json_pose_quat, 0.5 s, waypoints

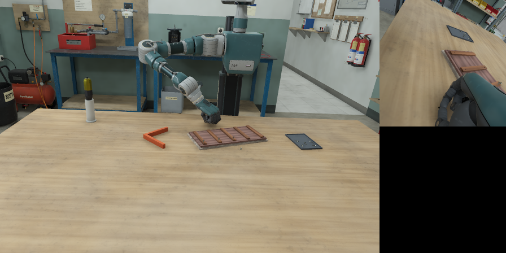R 391 -154 1, -12 11 -99, 43 90 5, 0, tips 18 40 106, 19 52 108, 7 44 72, -10 41 63, -21 40 57. Base. Camera 1688 -298 527, -92 3 -38, 1 100 4
{"arm": {"position": [0.391, -0.154, 0.001], "rotation": [0.070, -0.219, -0.972, -0.042], "gripper": 0.000, "thumb": [0.018, 0.040, 0.106], "index": [0.019, 0.052, 0.108], "middle": [0.007, 0.044, 0.072], "ring": [-0.010, 0.041, 0.063], "little": [-0.021, 0.040, 0.057]}, "base": [0.000, 0.000, 0.000]}

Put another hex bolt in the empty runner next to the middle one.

{"arm": {"position": [0.391, -0.154, -0.003], "index": [0.019, 0.051, 0.107], "middle": [0.007, 0.044, 0.071], "ring": [-0.010, 0.041, 0.062], "little": [-0.021, 0.039, 0.057]}}
